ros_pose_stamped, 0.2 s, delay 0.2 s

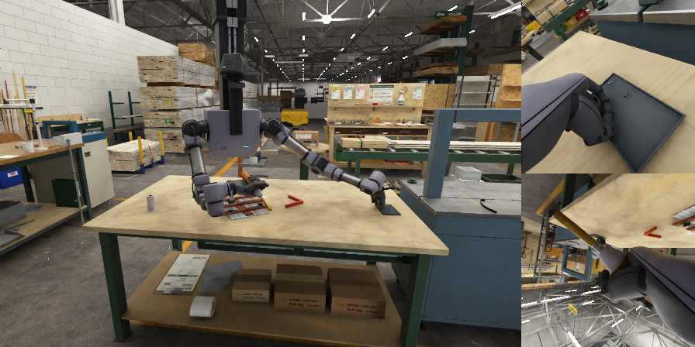R 517 26 1062, 17 80 58, -45 58 -67, 0, tips 35 62 104, 21 37 69, 5 36 69, -11 31 64, -25 29 62. L 341 786 760, 16 6 -98, 75 -66 8, 0, tips 15 -40 108, 21 -53 109, 5 -44 66, -12 -42 59, -27 -39 54. Base. Camera 1586 -342 1384, -92 30 -26, 31 95 0
right_pose: {position: {x: 0.5167, y: 0.0262, z: 1.0620}, orientation: {x: -0.423, y: 0.181, z: 0.171, w: 0.871}}
right_gripper: {position: 0.0000}
right_thumb: {thumb_x: 0.0347, thumb_y: 0.0624, thumb_z: 0.1037}
right_index: {index_x: 0.0211, index_y: 0.0371, index_z: 0.0686}
right_middle: {middle_x: 0.0050, middle_y: 0.0356, middle_z: 0.0686}
right_ring: {ring_x: -0.0106, ring_y: 0.0314, ring_z: 0.0645}
right_little: {little_x: -0.0252, little_y: 0.0292, little_z: 0.0619}
left_pose: {position: {x: 0.3406, y: 0.7861, z: 0.7597}, orientation: {x: 0.907, y: 0.413, z: 0.086, w: 0.007}}
left_gripper: {position: 0.0000}
left_thumb: {thumb_x: 0.0154, thumb_y: -0.0402, thumb_z: 0.1078}
left_index: {index_x: 0.0214, index_y: -0.0525, index_z: 0.1086}
left_middle: {middle_x: 0.0050, middle_y: -0.0444, middle_z: 0.0663}
left_ring: {ring_x: -0.0116, ring_y: -0.0417, ring_z: 0.0590}
left_little: {little_x: -0.0274, little_y: -0.0387, little_z: 0.0536}
base: {forward: 0.0000, left: 0.0000, turn_left: 0.000}

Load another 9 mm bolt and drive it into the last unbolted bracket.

right_pose: {position: {x: 0.5170, y: 0.0262, z: 1.0628}, orientation: {x: -0.425, y: 0.183, z: 0.171, w: 0.870}}
right_thumb: {thumb_x: 0.0339, thumb_y: 0.0651, thumb_z: 0.1023}
right_index: {index_x: 0.0211, index_y: 0.0461, index_z: 0.0566}
right_middle: {middle_x: 0.0060, middle_y: 0.0456, middle_z: 0.0585}
right_ring: {ring_x: -0.0105, ring_y: 0.0434, ring_z: 0.0524}
right_little: {little_x: -0.0262, little_y: 0.0401, little_z: 0.0459}
left_pose: {position: {x: 0.3409, y: 0.7857, z: 0.7588}, orientation: {x: 0.907, y: 0.413, z: 0.087, w: 0.007}}
left_thumb: {thumb_x: 0.0174, thumb_y: -0.0492, thumb_z: 0.1028}
left_index: {index_x: 0.0214, index_y: -0.0445, index_z: 0.1036}
left_middle: {middle_x: 0.0050, middle_y: -0.0443, middle_z: 0.0633}
left_ring: {ring_x: -0.0116, ring_y: -0.0427, ring_z: 0.0570}
left_little: {little_x: -0.0274, little_y: -0.0397, little_z: 0.0516}
